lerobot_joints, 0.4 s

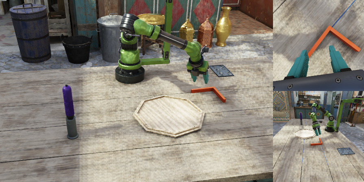R joints 14 54 75 111 -49 56 94, 244 329 846, -28 36 -89, 64 76 11, 51. Camera 1481 -205 1527, -86 14 -50, 16 99 1
{"j1.pos": 14.2, "j2.pos": 54.1, "j3.pos": 75.2, "j4.pos": 110.5, "j5.pos": -49.4, "j6.pos": 56.4, "j7.pos": 94.4, "grip.pos": 54}

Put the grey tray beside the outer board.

{"j1.pos": -5.5, "j2.pos": 49.3, "j3.pos": 71.6, "j4.pos": 106.9, "j5.pos": -53.1, "j6.pos": 58.1, "j7.pos": 99.4, "grip.pos": 72}
